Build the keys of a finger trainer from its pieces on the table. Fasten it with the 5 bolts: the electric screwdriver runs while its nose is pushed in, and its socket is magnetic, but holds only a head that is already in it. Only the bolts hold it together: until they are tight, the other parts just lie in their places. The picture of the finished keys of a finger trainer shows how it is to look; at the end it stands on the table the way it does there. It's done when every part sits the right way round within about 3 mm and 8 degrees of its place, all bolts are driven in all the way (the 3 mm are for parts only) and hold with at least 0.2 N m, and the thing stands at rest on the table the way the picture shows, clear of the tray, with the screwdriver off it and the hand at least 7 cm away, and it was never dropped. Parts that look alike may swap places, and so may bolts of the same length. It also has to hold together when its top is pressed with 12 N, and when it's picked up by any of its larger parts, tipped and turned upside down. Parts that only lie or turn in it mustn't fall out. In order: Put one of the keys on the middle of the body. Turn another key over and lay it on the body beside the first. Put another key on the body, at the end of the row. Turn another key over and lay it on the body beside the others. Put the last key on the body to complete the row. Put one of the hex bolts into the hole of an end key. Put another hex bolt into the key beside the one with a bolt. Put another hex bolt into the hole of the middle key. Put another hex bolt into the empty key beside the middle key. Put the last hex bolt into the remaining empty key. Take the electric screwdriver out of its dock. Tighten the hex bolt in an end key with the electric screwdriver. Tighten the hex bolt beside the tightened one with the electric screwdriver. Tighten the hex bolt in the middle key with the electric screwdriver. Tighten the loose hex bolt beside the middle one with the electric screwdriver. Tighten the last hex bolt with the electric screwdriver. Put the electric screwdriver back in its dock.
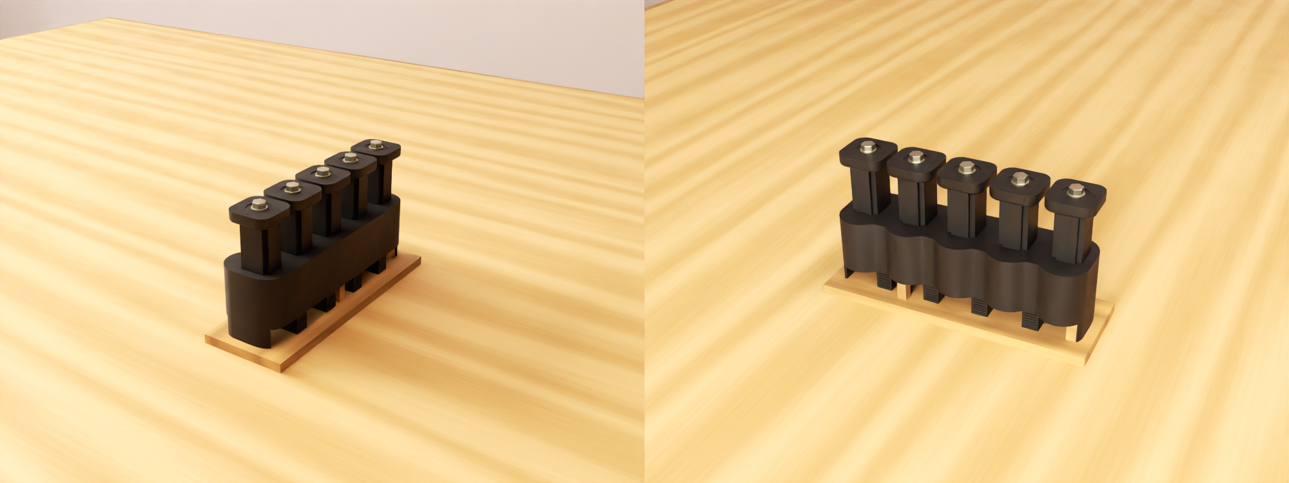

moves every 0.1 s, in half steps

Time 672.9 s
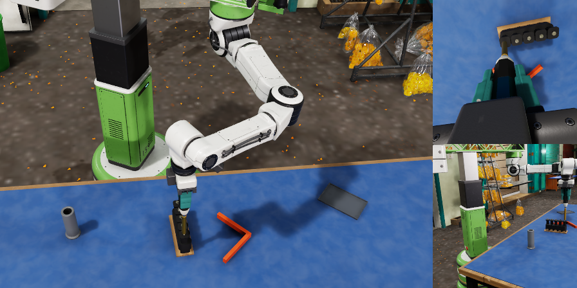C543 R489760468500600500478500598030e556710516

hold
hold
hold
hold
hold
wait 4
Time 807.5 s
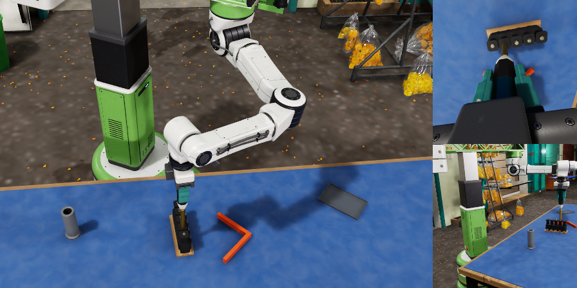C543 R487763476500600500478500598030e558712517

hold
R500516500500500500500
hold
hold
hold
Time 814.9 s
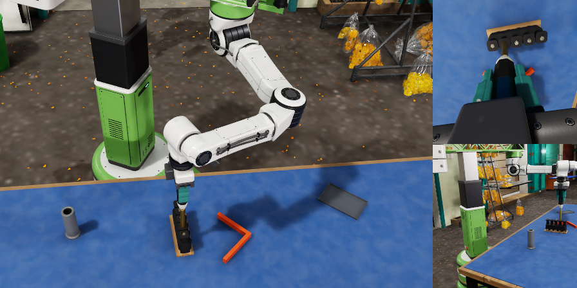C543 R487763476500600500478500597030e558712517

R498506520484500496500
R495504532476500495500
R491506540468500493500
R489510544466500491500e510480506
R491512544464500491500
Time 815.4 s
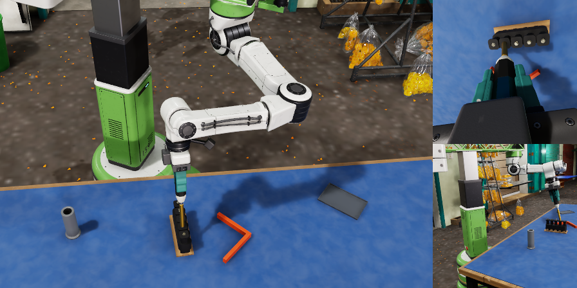C543 R485763485506596473478527594030e562709519

R491514542466500493500
R493516536470500495500
R493510528478500494500
R494506518486500496500e488492494
R498500510494500498500
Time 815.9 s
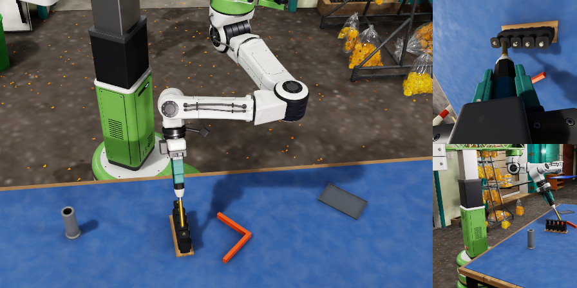C543 R483766493510588453480548586030e560706518

R500494504
R500486500502500502500
R502474494508500502500
R502470488518500504500
R502470482526500505500
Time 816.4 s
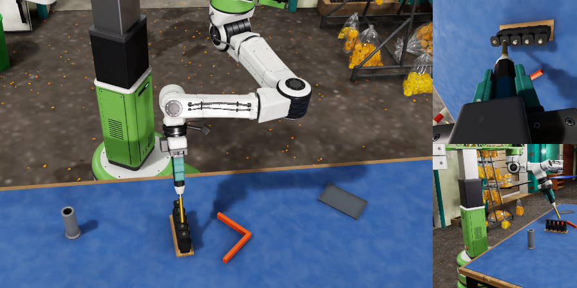C543 R484761491508592462479539590030e561705518

R504472478532500507500
R507478474536500507500
R507486472536500509500
R505496474534500509500
R506500480528500505500
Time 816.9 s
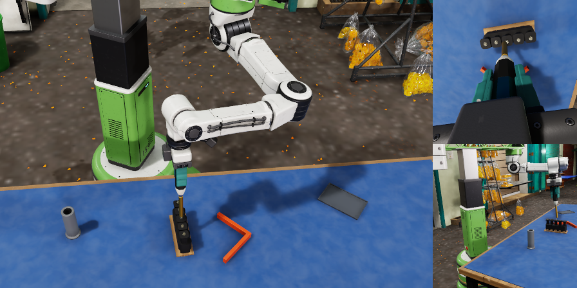C543 R485758485501600493478507597030e561707519

R504504486520500504500
R502506494510500502500
hold
R500500500
hold
hold
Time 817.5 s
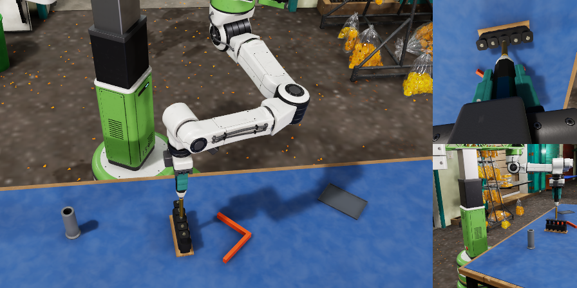C543 R486759483500600500478500597030e560709518

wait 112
R500500500
R500502500
R500502500
R500500498
R500500500
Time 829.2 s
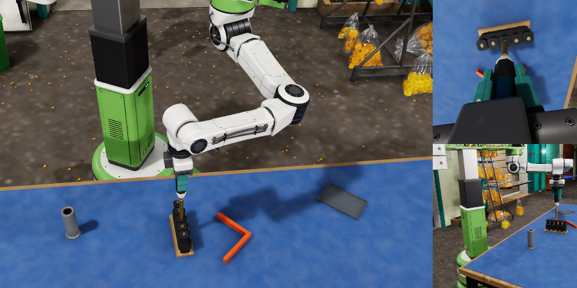C543 R486760483500600500478500597030e560710518

R500502500
hold
R500502500
hold
hold
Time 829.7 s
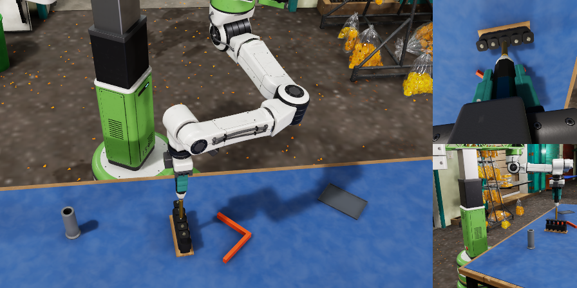C543 R486760483500600500478500597030e560710518

hold
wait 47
R500502500
R498502500
R498504500
R498506500500500500500
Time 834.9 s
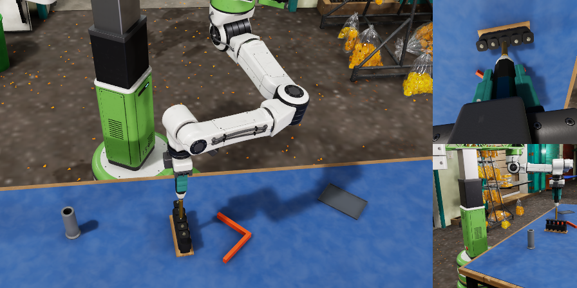C543 R485760483500600500478500597030e560710518

hold
R500508500
hold
hold
R500506502
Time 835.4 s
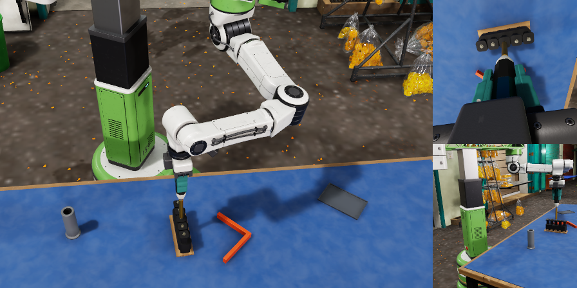C543 R486761483500600500478500597030e560710518

hold
hold
hold
hold
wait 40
R500506500
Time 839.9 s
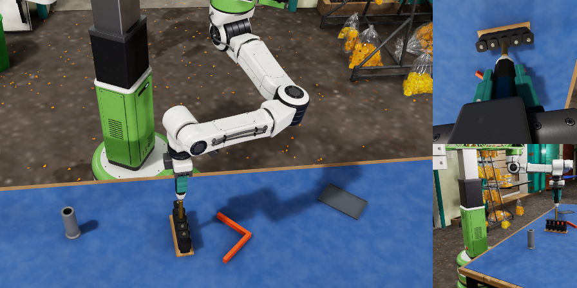C543 R486761483500600500478500597030e560711518

R500512500
hold
R498508502
R498508502
hold
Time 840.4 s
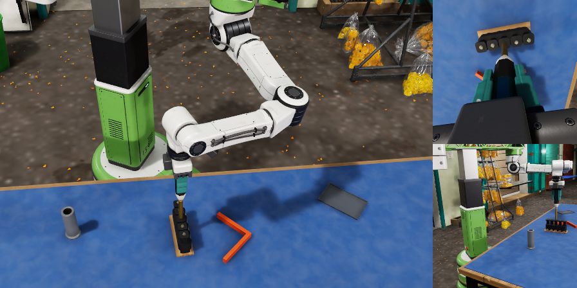C543 R485762483500600499478501597030e560711518

R500510500
hold
R500512500
R498512500
R500512500
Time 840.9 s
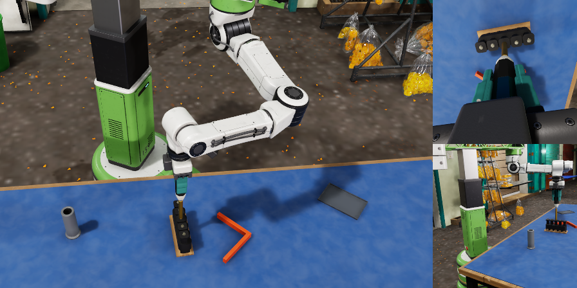C543 R485762483500600500478500597030e560712518

R500514500
hold
R500514500
R500516502
hold
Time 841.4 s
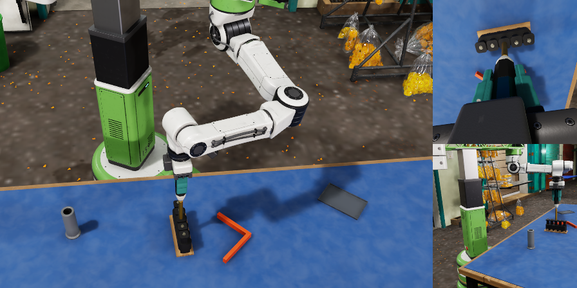C543 R485763483500600500478500597030e560712518

R500518502
hold
R500518500
R500518500
hold
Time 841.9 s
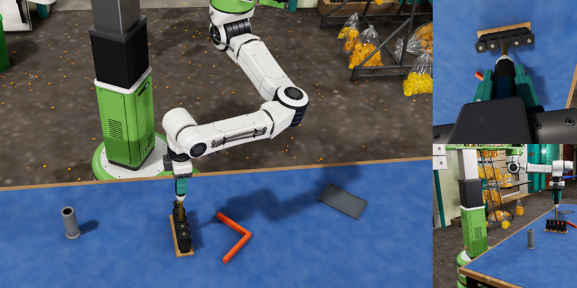C543 R485763483500600500478500597030e560712518

hold
hold
hold
hold
hold
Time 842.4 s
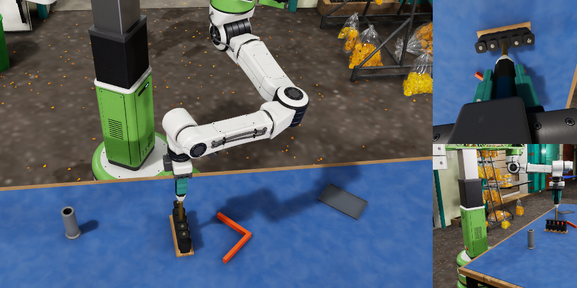C543 R485763483500600500478500597030e560712518

hold
hold
hold
hold
hold
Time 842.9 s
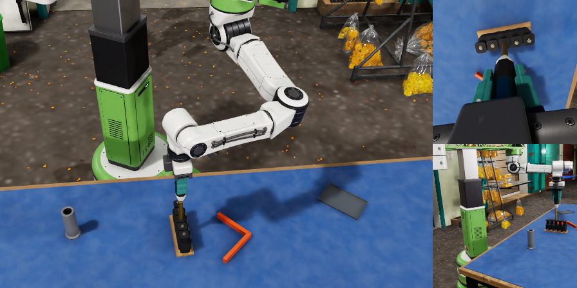C543 R485763483500600500477500597030e560712518

hold
hold
hold
hold
hold
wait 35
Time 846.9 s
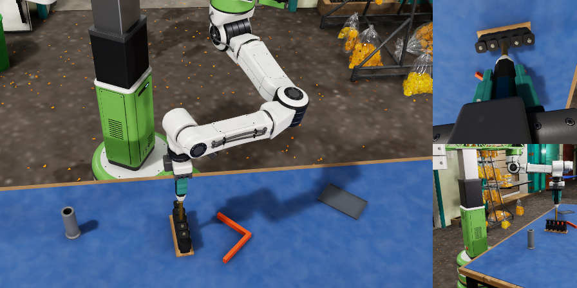C543 R485763483500600500478500597030e560712518

hold
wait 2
R498514504
R496510514490500498500
R495506526480500496500
R491506536472502495500
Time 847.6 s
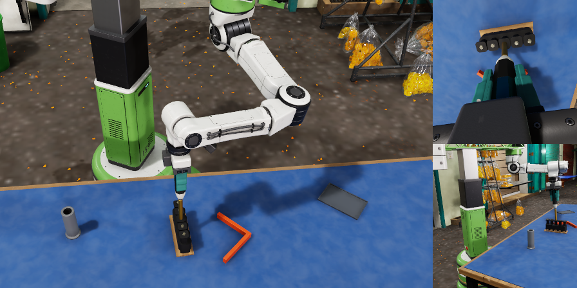C543 R485763487502599489478511597030e561711519

R489508542468500493500
R489512544466500493500e498482498
R491514544466500493500
R493512540468500493500
R493512534474500495500
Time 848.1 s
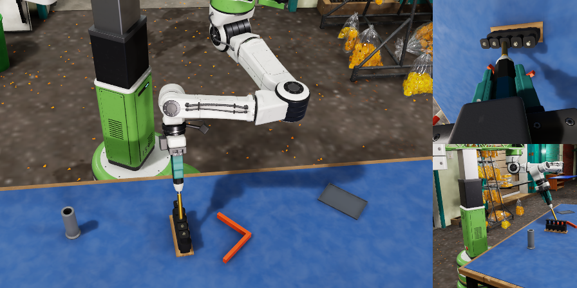C543 R482765498509591459480542588030e560707518

R496508522482500496500
R498504514490500498500
R498498506
R498490504
R498478498506500500500
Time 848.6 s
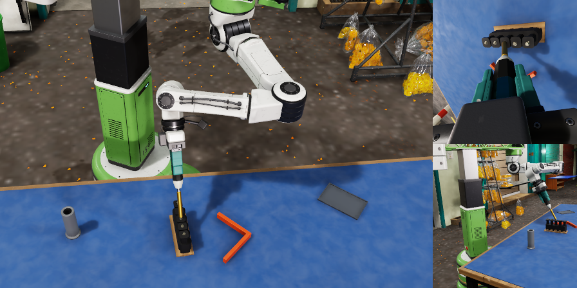C543 R482765501510588453480548586030e558707517

R500472492514500502500
R504470484522500504500
R506472480528500505500
R507474476534500509500
R507480476538500509500e514506508
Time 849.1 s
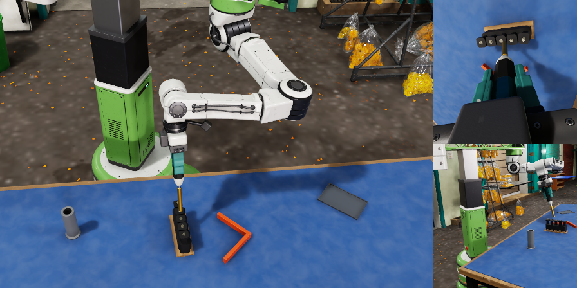C543 R483758496505597477478523595030e562706519

R507490474536500509500
R505498476530500507500
R506504482524500505500
R502502490514500504500
R498504496506500502500
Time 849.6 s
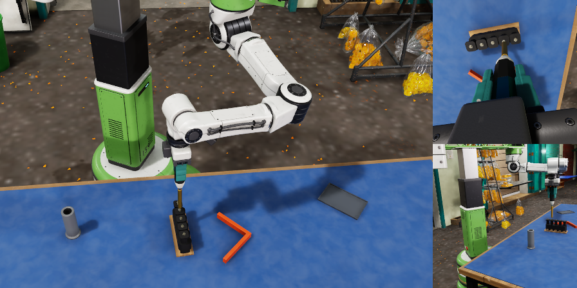C543 R484758491500600499478501597030e562709519

R498504498
hold
R500500500
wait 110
R500500500
R498502500
